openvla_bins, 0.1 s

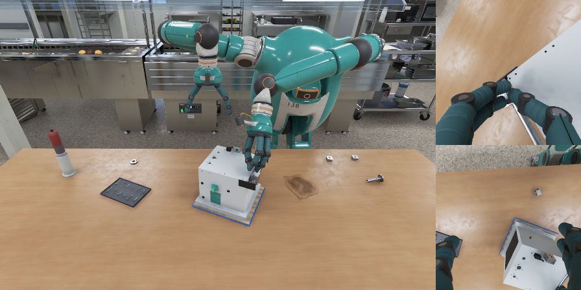R -33 -128 848, -1 85 53, 100 1 0, 126, tips 0 -75 146, 12 74 147, -12 74 147. L 99 59 693, -17 98 -4, -46 -5 89, 0, tips 0 9 145, 12 -5 146, -12 -8 146. Base. Camera 607, 0 -84 -54

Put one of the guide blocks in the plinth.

128 128 128 128 128 128 255 128 128 128 128 128 128 128 128 128 128 128 128 128 128 128 16 128 131 128 128 123 128 128 126 128 128 128 128
